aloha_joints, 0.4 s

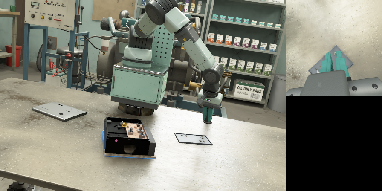R joints -19 62 46 104 -33 41 -89, 219 361 103, -36 7 -93, 24 97 -2, 13. Camera 1536 284 501, -95 -16 -26, -20 97 14
[-0.327, 1.081, 0.803, 1.815, -0.575, 0.717, -1.549, 0.13]

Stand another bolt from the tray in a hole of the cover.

[-0.336, 1.214, 0.753, 1.732, -0.641, 0.696, -1.645, 0.13]
